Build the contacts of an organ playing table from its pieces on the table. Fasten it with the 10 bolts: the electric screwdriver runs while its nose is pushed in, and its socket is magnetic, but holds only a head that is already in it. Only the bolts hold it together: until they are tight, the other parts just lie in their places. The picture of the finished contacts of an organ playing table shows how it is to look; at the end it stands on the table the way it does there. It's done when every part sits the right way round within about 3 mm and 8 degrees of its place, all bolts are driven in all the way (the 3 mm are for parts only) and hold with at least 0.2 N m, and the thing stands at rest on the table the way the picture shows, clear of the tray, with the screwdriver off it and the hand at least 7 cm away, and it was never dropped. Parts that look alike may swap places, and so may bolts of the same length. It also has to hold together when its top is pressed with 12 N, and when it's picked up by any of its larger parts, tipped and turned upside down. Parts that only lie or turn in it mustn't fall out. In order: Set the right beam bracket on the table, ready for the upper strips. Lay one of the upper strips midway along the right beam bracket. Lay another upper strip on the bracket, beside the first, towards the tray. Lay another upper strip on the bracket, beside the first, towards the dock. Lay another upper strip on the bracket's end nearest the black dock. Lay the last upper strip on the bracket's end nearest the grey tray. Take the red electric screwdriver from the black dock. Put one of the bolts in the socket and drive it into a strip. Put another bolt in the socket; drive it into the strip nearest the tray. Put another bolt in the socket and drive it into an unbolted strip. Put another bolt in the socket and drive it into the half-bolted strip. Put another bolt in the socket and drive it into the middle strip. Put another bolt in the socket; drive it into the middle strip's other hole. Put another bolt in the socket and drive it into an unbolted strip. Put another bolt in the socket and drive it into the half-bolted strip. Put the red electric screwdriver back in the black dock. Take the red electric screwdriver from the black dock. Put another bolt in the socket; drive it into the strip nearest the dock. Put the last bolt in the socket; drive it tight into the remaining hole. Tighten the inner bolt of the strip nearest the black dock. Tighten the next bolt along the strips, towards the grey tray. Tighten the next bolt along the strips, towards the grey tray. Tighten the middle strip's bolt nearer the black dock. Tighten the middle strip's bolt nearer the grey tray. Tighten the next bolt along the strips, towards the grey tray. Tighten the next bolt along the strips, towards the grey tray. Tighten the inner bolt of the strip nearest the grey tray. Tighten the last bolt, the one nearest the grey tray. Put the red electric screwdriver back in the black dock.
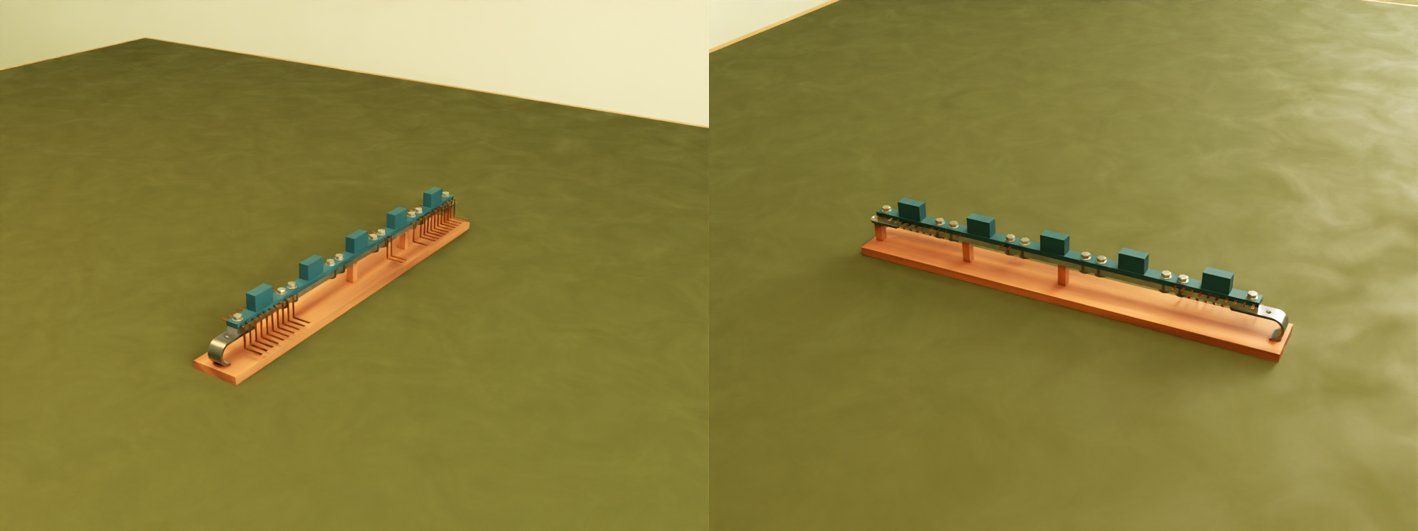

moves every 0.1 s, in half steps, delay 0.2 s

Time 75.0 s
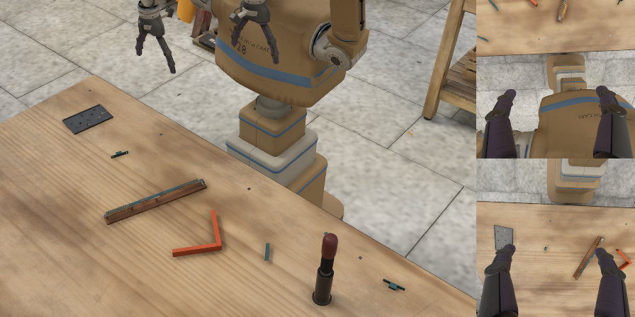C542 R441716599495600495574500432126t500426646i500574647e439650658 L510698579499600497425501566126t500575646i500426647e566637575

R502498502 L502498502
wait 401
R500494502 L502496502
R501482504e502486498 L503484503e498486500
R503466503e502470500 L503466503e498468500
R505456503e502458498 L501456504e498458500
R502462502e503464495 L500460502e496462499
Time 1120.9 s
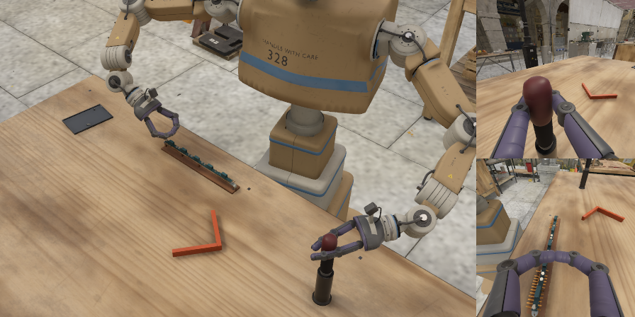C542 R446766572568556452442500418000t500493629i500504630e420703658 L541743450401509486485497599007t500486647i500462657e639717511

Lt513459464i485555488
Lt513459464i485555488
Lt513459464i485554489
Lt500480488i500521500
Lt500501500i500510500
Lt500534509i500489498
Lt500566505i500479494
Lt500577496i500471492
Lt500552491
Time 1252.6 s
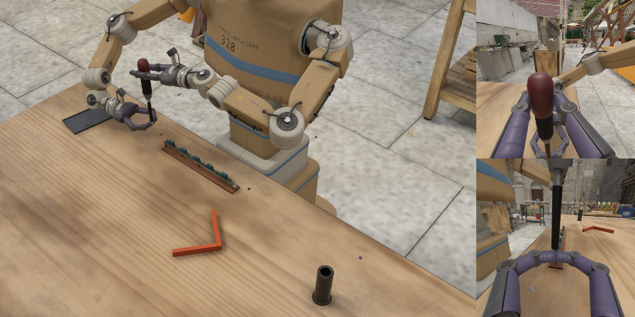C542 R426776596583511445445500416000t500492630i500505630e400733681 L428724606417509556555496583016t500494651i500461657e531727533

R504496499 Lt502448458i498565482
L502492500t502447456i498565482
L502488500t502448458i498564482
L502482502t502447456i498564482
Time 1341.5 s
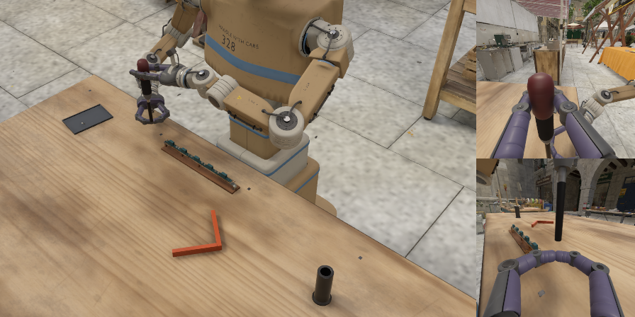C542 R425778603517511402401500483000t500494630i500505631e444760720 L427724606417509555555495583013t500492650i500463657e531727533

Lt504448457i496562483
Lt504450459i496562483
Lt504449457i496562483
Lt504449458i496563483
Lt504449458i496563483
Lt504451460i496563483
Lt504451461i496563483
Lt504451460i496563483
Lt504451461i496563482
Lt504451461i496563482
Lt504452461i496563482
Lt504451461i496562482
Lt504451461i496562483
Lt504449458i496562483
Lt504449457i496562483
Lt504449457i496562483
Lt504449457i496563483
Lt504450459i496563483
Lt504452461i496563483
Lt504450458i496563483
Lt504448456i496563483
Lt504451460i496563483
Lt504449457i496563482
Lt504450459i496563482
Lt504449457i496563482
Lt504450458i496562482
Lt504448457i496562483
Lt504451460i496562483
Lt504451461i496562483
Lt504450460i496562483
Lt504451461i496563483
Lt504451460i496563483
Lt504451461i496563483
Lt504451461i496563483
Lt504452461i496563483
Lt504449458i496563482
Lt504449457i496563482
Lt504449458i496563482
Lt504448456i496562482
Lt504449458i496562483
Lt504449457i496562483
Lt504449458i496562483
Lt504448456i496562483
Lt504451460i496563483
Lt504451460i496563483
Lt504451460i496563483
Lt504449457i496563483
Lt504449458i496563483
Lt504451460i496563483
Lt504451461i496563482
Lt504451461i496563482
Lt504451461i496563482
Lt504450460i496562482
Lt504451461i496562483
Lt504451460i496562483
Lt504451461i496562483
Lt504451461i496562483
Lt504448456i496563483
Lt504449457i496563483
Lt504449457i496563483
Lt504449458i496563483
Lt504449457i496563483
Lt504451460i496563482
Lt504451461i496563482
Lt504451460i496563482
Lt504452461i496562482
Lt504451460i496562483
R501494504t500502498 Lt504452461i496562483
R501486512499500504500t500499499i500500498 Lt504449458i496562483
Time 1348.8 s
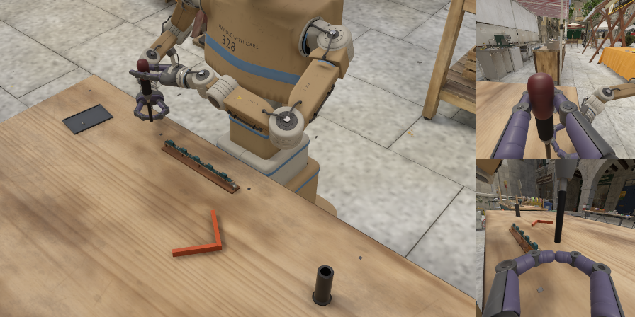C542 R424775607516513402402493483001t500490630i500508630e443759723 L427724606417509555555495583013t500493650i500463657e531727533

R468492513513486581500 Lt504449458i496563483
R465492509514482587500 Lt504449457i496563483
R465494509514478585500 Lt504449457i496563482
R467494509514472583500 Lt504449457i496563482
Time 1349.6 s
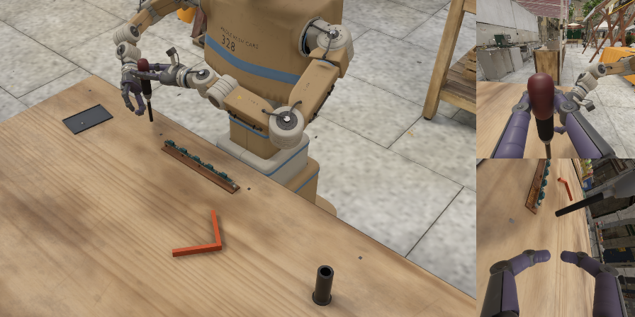C542 R411768611509545411471416454014t500484630i500515631e421740727 L427724606417509555555495583012t500493650i500464657e531727533

R465494509518452574500 Lt504448457i496562483
R465496509518448574500 Lt504448456i496562483
R465494509517446570500 Lt504449458i496563483
R467492509518442566500 Lt504449457i496563483
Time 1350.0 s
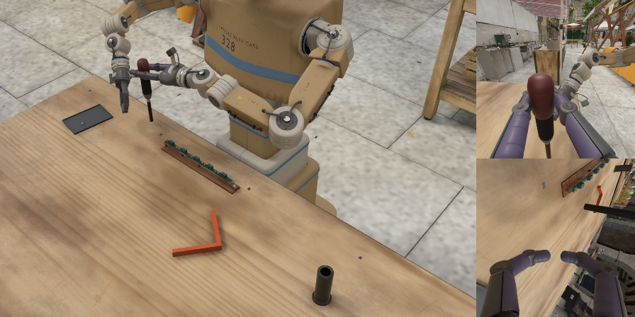C542 R406768612508560420534423446014t500484630i500515631e410731722 L427724606417509555555495583014t500493651i500463657e531727533

R467492509520438563500 Lt504449458i496563483
R467494507521436561500e464478438 Lt504449457i496563483
R469494507521432559500e463462440 Lt504451460i496563483
R469492507519430553500e464450444 Lt504451460i496563482
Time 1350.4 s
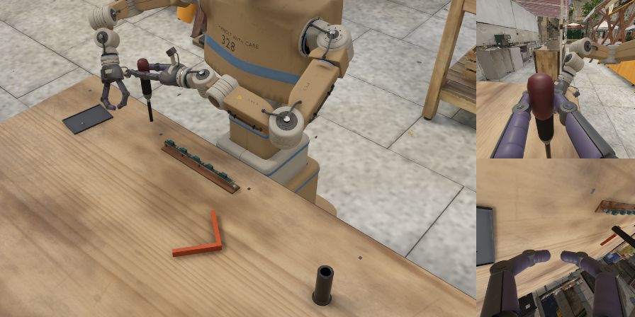C542 R401768614508573432584458465014t500484630i500515631e403726713 L427724606417509555555495583014t500493650i500463657e531727533

R467492507521430549500e468446445 Lt504451461i496563482
R465492507522426546500e473442440 Lt504449458i496563482
R467492507521424542500e479442439 Lt504449457i496562482
R466492505523422540500e482438436 Lt504449459i496562483
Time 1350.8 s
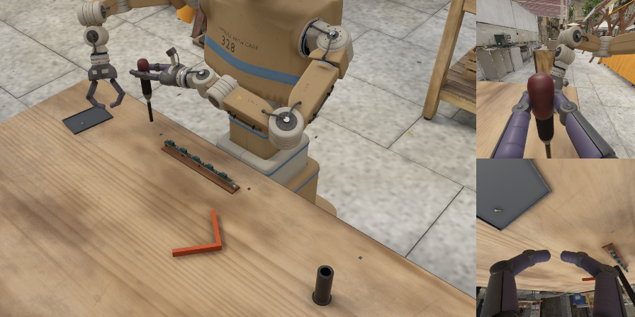C542 R395770618509585448599495510014t500484630i500515631e396717702 L427724606417509555555495583013t500493651i500464657e531727533

R467494507524420536500e486436435 Lt504449457i496562483
R467494507523420532500e492436434 Lt504449458i496562483
R467494507524420528500e500434431 Lt504449458i496562483
R469494507525418521500e506432423 Lt504451460i496563483e498500500
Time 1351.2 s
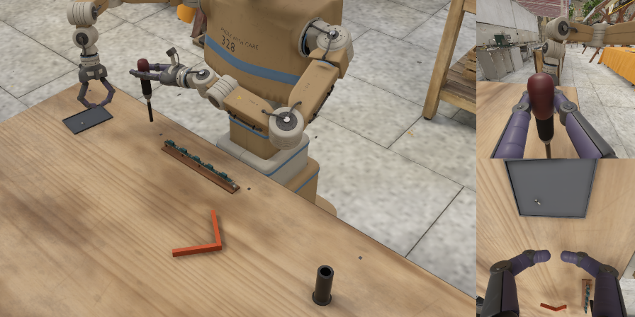C542 R387771622510594468576514563014t500484630i500515631e392704690 L427724606417509555555495583013t500493650i500463657e531727533

R469500507526420517500e512440420 Lt504450460i496563483
R469502507523428513500 Lt504451461i496563483
R471508506519442510500 Lt504451460i496563483
R479526508511466506500 Lt504451461i496563483
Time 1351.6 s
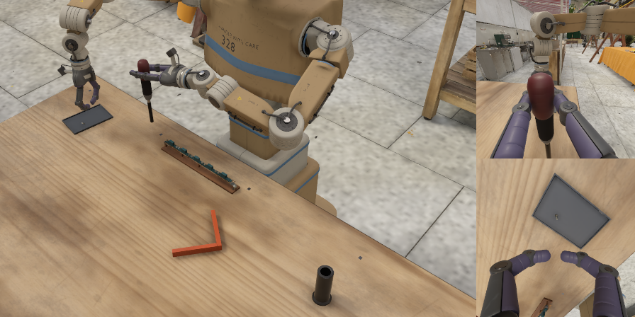C542 R378770625508599490527507596014t500484630i500515631e393691676 L427724606417509555555495583014t500493651i500463657e531728533

R485538507507484503500 Lt504450460i496563483
R487546507 Lt504452461i496563482
R489546504 Lt504451460i496563482
R489542506 Lt504451461i496563482
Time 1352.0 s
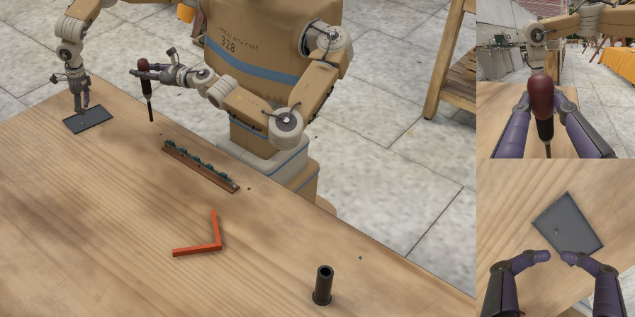C542 R372776627507600500504500600014t500484630i500515631e395690667 L427724606417509555555495583014t500493651i500463657e531728533

R489534504498500502500 Lt504449458i496562482
R493524504 Lt504450459i496562483
R497516503 Lt504450460i496562483
Lt504450459i496562483
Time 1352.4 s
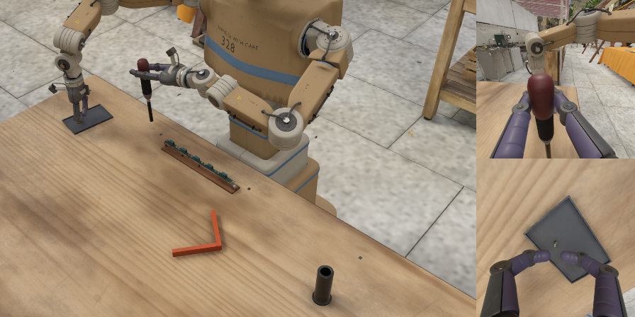C542 R369785627506600500504500600014t500484630i500515631e395696665 L427724606417509555555495583013t500493651i500464657e531728533

Lt504451461i496562483
Lt504451460i496563483
Lt504451461i496563483
Lt504451460i496563483
Lt504450458i496563483
Lt504448456i496563483
Lt504450459i496563482
Lt504452461i496563482
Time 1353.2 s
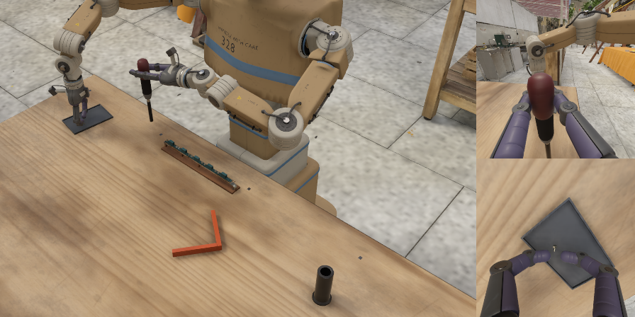C542 R368787628506600500504500600014t500484630i500515631e395697665 L427724606417509555555495583013t500493650i500463657e531728533

Lt504451461i496563482
Lt504451461i496562482
Lt504449457i496562483
Lt504448457i496562483
Lt504449458i496562483
Lt504448456i496562483
Lt504449458i496563483
Lt504449457i496563483
Lt504449457i496563483
Lt504449457i496563483
R504498501 Lt504450459i496563483
R505502503 Lt504452461i496563482
R505504503 Lt504449458i496563482
R505506503 Lt504449457i496563482
R505506503 Lt504450460i496562482
R505504503 Lt504450459i496562483
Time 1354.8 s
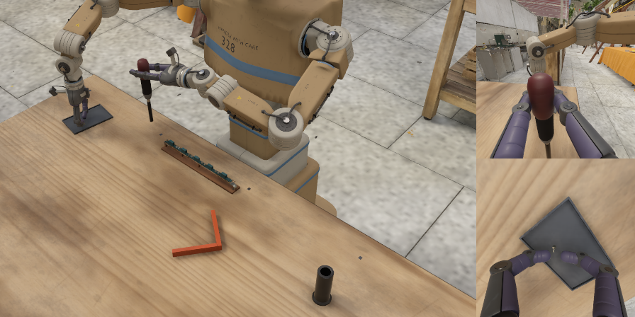C542 R368788628506600500504500600014t500484630i500515631e395698665 L427724606417509555555495583012t500493650i500464657e531728533

R502504502 Lt504451461i496562483
R504504499 Lt504450460i496562483
R504504499 Lt504451460i496562483
R504504501 Lt504451460i496563483
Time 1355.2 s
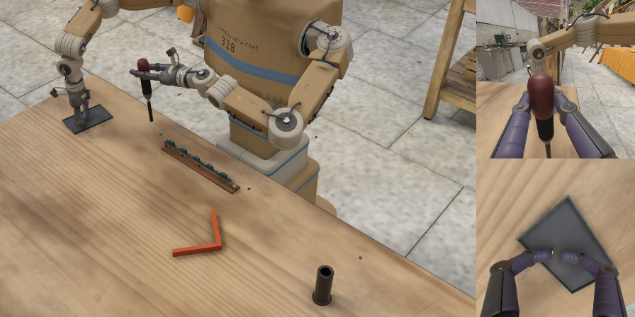C542 R368790628506600500504500600014t500484630i500515631e395699665 L427724606417509555555495583013t500493650i500463657e531728533

R504504501 Lt504451461i496563483
R504496501 Lt504449457i496563483
Lt504449458i496563483
Lt504448457i496563483
